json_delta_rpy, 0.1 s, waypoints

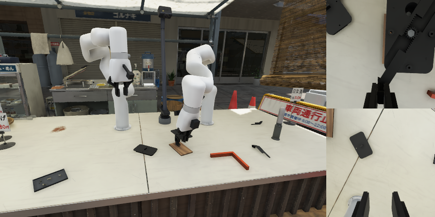R 400 -300 340, 0 0 -100, 50 -87 0, 33. L 515 -1 130, -20 -7 -98, -34 94 0, 8. Camera 1206 -245 491, -94 18 -29, 18 98 2

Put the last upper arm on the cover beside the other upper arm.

{"right": {"position": {"x": 0.1, "y": 0.0, "z": 0.4}, "rotation": {"roll": 0.2, "pitch": 0.0, "yaw": -0.4}}, "left": {"grip": 0.25}}
